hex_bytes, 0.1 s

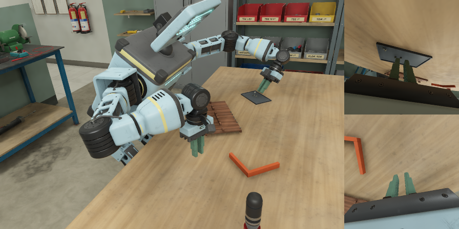R 46 567 785, 0 100 0, -78 0 -63, 17. L 442 636 1414, -57 79 -23, 38 0 -93, 12. Base. Camera 674, -3 47 88, 100 7 0

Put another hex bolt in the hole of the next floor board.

800800800800800800D947F07FF8217EE8007EAE3F800800800
